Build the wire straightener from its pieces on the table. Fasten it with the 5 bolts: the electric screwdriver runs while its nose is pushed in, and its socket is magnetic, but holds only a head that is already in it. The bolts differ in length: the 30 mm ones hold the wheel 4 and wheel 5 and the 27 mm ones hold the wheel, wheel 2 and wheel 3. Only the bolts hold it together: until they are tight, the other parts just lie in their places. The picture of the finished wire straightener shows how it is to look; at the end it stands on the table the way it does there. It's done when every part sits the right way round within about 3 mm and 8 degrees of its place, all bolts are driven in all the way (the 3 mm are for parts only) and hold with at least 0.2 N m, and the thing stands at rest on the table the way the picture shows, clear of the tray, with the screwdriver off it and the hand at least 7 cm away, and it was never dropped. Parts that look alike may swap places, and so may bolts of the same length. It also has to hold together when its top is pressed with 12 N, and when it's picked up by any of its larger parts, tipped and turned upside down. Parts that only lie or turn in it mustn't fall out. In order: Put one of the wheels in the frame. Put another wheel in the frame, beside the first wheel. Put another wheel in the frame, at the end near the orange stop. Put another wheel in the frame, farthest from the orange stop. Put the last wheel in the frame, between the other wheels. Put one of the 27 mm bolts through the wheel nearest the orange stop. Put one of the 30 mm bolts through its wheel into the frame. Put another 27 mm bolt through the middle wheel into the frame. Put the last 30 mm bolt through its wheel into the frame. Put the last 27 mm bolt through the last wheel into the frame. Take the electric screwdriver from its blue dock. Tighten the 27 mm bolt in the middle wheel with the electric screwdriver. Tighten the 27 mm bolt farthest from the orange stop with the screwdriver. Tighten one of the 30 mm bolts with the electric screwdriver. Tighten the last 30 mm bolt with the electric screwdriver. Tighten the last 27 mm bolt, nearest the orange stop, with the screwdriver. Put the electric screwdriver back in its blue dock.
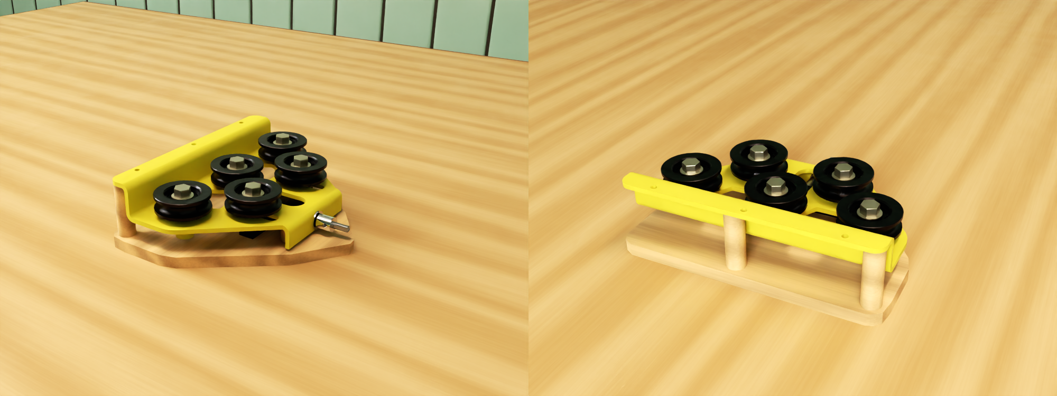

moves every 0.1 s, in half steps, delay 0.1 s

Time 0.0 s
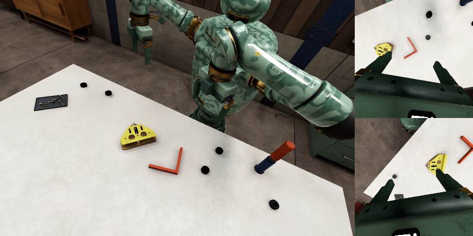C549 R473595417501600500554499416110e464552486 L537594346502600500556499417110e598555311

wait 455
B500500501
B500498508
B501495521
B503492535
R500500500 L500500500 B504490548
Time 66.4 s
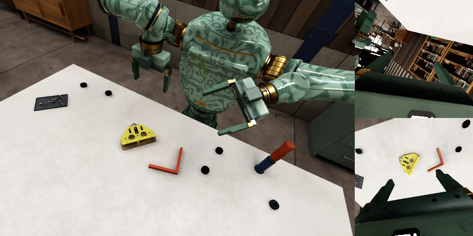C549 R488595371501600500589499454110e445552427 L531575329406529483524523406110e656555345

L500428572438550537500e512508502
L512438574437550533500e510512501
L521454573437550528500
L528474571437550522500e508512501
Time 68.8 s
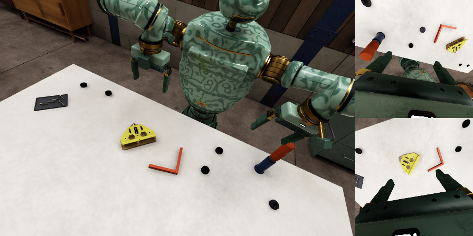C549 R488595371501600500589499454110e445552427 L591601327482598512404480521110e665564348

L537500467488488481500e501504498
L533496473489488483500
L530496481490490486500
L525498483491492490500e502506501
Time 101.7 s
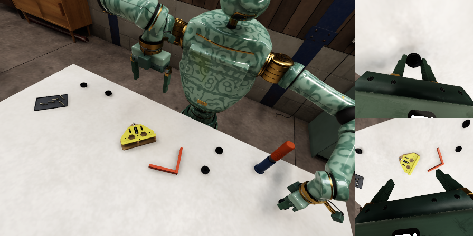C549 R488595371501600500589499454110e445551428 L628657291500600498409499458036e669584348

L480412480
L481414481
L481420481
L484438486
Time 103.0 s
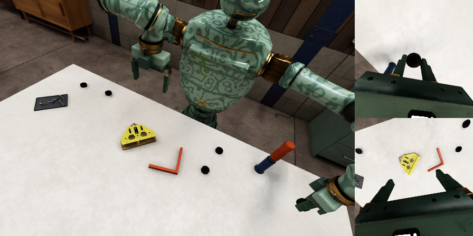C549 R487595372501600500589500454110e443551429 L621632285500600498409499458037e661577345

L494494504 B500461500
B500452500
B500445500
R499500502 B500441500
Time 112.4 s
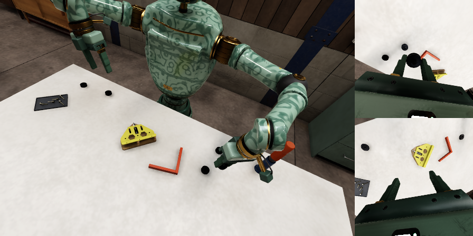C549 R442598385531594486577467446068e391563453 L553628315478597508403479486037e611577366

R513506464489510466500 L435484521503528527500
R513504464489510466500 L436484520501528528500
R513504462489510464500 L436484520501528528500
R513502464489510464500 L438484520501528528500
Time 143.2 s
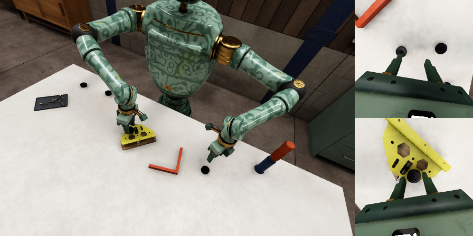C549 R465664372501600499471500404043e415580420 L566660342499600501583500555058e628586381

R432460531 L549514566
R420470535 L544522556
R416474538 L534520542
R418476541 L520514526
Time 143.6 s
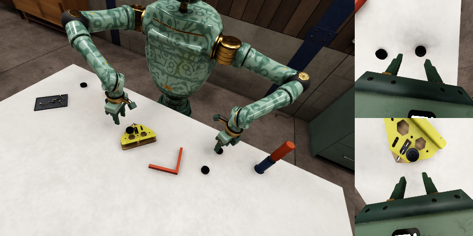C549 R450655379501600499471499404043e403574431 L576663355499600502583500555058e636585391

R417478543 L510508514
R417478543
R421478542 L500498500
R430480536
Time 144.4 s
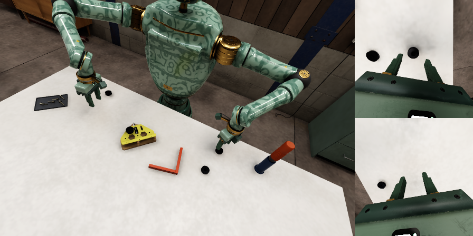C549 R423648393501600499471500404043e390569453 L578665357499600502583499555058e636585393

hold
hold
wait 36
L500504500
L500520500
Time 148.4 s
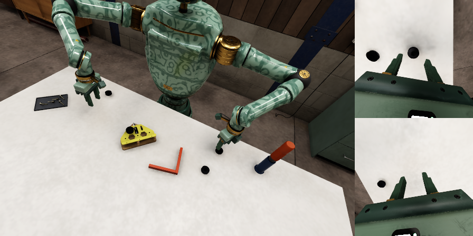C549 R422648393501600500471500404043e390569453 L578665357499600502583500555058e636585393

L498534499
L498542499
L498542499
L500538500
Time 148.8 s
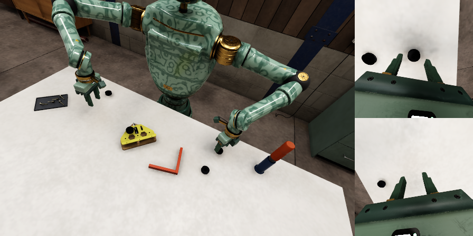C549 R422648393501600500471500404043e390569453 L578672357500600502583499555058e634587389

L500530500
L500516500
L500504500
hold
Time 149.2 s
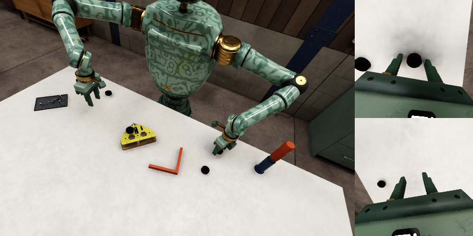C549 R422648393501600500471500404043e390569453 L577678356499600502583499555058e633588388

L499500502500500500467
hold
hold
hold
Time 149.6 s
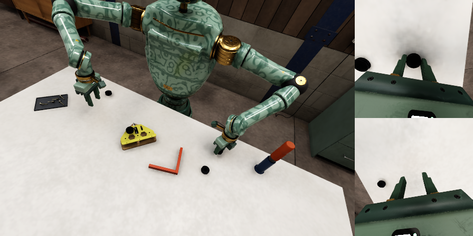C549 R422648393501600500471500404043e390569453 L577678357499600502583499555037e633588388

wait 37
R502498501498502499500 L502492501
R508490494496506492500 L499472502
R515482486493508483500 L495450502499500502500
R522474480490512475500 L476434502504504508500
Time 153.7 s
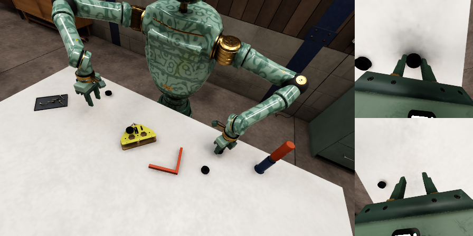C549 R424646392504600498468499405043e389570454 L577674357499600502583500555037e635587390

R527468478487514470513 L454432503509506516500
R530466477486516467500 L432438501512508526500
R530466475489516466500 L413446501512510532500
R530466475489514464500 L406450502513512534500
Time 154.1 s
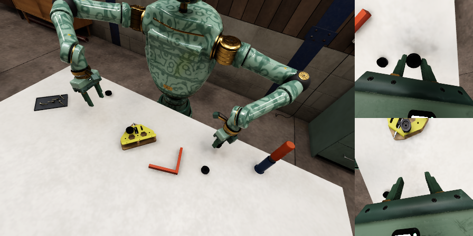C549 R430640386525596487458499409056e387574458 L566660357486599508585508551037e633586388

R532466475489514464500 L406452502513512534500
R530466477489514464500 L406452501513512534500e474496465
R528464474491514465500 L404450500511512536500
R528462474492514463500 L406450501511510536500
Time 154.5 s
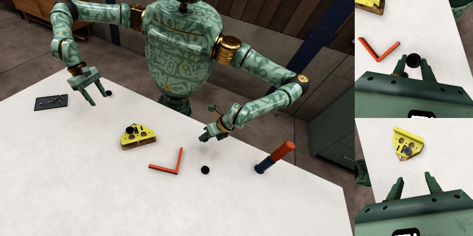C549 R436632381547585477449504414056e386578461 L546650357464591520586524545037e628585381

R530462477492512463500 L408450503511510536500
R530460477494512464500 L408450503510510538500
R530460477494512464500 L409448504508508537500
R530460477494510462500 L410446502508508537500e466504469
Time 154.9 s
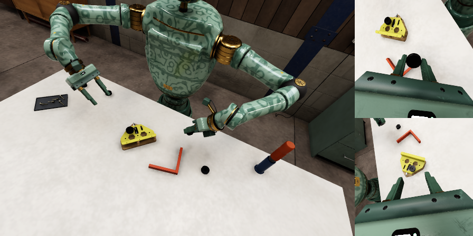C549 R442624375564569468444515419056e385583461 L527639358444577530581543541037e621587374

R527460478494510462500 L410446502508508537500
R525462477496508463500 L408448501508506537500
R525462477496508463500 L411448500508506537500
R526462475497508461500 L411446498506506538500
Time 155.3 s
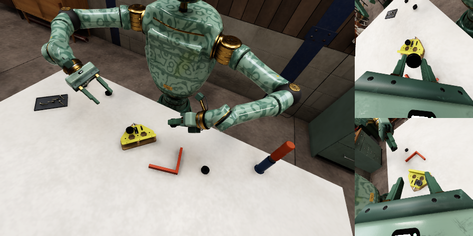C549 R448615370578549461444528422056e386589461 L508628358428559537570560540037e612590367

R525460477497506461500 L411446498506504538500
R525460477497504461500e508530488 L413446499506504538500
R526460480497504461500 L415444499506504538500
R524460479496504463500 L418444498506502538500e443534480
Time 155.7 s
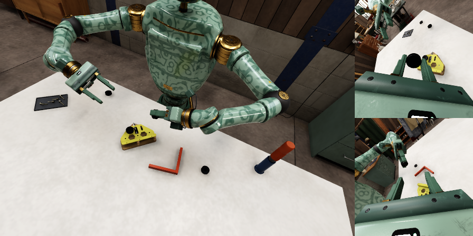C549 R452607365587524457451541423056e388596458 L489616358417536543554575540037e601596362

R521462482498502463500 L416446498506500538500
R518470485500502470500 L416446498506500538500
R512478490499502478500 L418448498506500536500
L434458500505500527500
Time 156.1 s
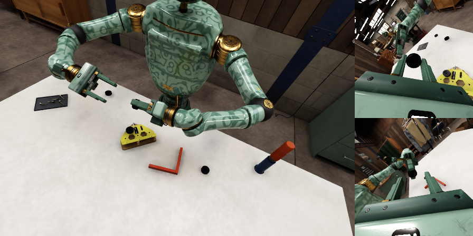C549 R456600361589504455460551424056e390601455 L474606358412515545535584542037e591602359

R503496499 L456472499503500520500
R502498501 L479486499
L494496500
hold
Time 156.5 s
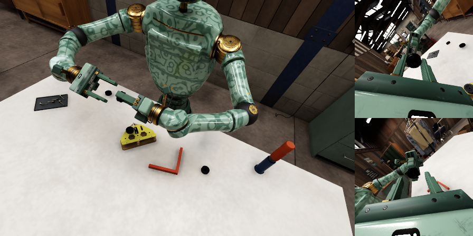C549 R457598360589500455462552424056e390603455 L464600357411500546523587544037e581608358

hold
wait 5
R510500497
R522500491
R533500486
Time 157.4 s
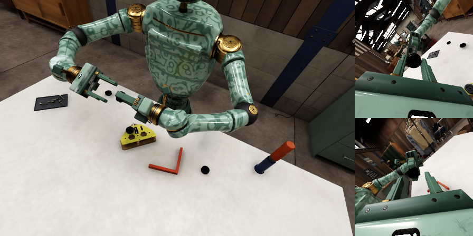C549 R458599359589500455461552424056e391603453 L464600357411500546523587544037e581608358

R537500486
R534500487
R531500490
R522498493
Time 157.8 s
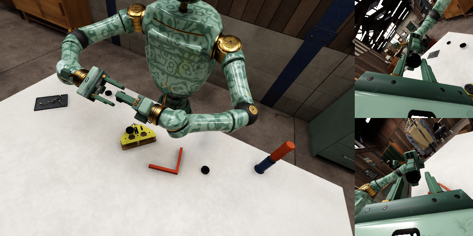C549 R465599356589500455462552424056e394604449 L464600357411500546523587544037e581608358

R511498498
hold
R499500502500500500469
R499500502
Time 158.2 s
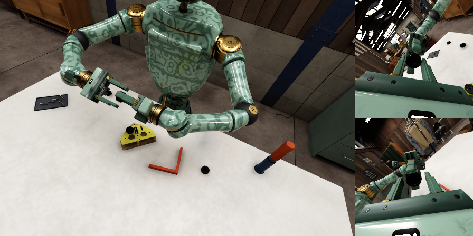C549 R467599355589500455462552424056e394604448 L464600357411500546523587544037e581608358

hold
hold
hold
hold
L501498503
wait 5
L501498503500500500514
L501498503500500500513
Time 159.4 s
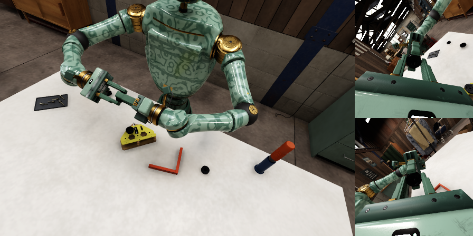C549 R467599356589500455462552424037e394604448 L464600357411500546523587544037e581608358

hold
hold
L503500499
L513498494
L525498490
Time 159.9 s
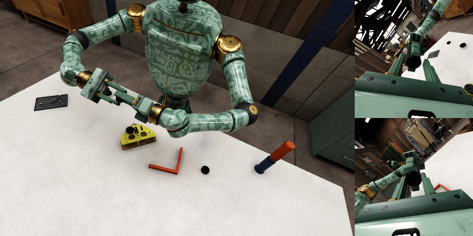C549 R467599355589500455461552424037e394604448 L464600357411500546523587544050e581608358

L527498489
L524498492
L515498495
L504498499e504494499
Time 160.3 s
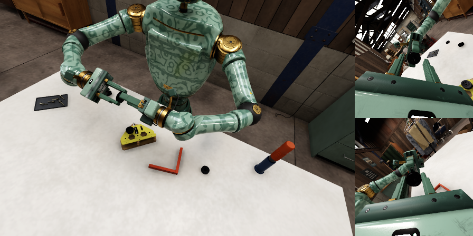C549 R467599355589500455462552424037e394604448 L469600355411500545523587544050e585607359

hold
hold
hold
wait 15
R503506503502500505500 L509508499499500496500
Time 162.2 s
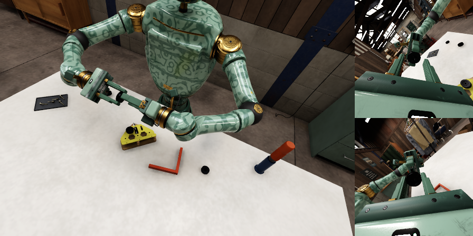C549 R467599355589500455462552424037e394604448 L470599355411500546523587544050e585607359

R506516506504500512500 L524520494498500487500
R509528510507500522500 L542534489495498477500
R512538515508500531500 L555546488494498468508
R513544517511498536500 L562550486496498464500
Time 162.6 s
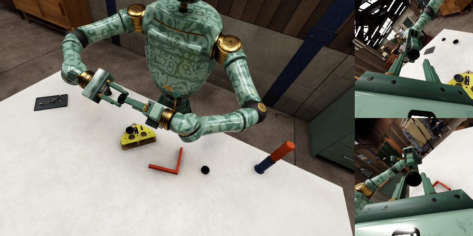C549 R469604357589512455456550426037e392599448 L476605353411512544532584543050e592602359

R513546517511498536500 L566552483496498463500
R513546517513498536500 L566554481494498462500
R512546519513498536500e501434485 L564552480494498462500
R510546519511498536500 L564550482494496464500e530462506
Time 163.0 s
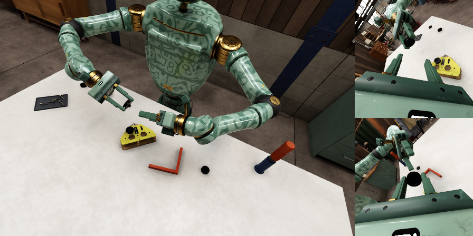C549 R472614360583538459444543429037e392587446 L489617349417536542553574541058e600595361

R510546519511496536500 L566550483492494463500
R510544519513496536500 L567550484492494463500
R510544519513496536500 L570550482494494464500
R511544517513496534500 L571550481494494464500
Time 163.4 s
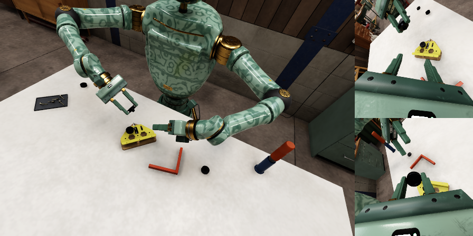C549 R474624364571561465436534431037e395575441 L503628345428559536569560540058e606589363

R510546519513496534500 L571550481492492463500
R508544518513496536500 L569550480490492462500
R508542520513496536500 L569550480490492462500
R508542520513496534500 L571550479491490465500
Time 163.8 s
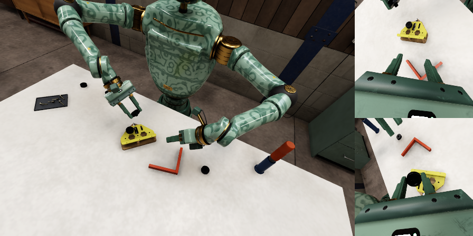C549 R477635367553580473431523432037e404564433 L518639340444578528580542542058e610586365

R506542519513496534500 L571548479489490464500
R506540519513496534500e568460458 L573546481489490464500
R508540520513496534500 L571544485489490466500
R508540520513494534500 L571546485489490466500
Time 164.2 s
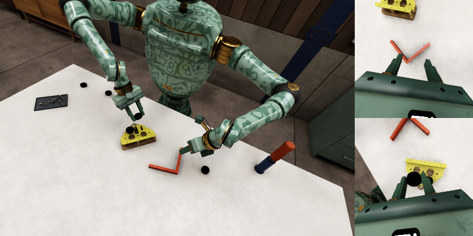C549 R478644371532593483428512431037e418556424 L534649336464591519585524546058e612584367

R506540519516494533500 L571548485487490466500
R505536517514494533500 L568544482487488466500
R504534518515494531500 L566542481486488467500
R505536515510496525500 L556534486487490472500
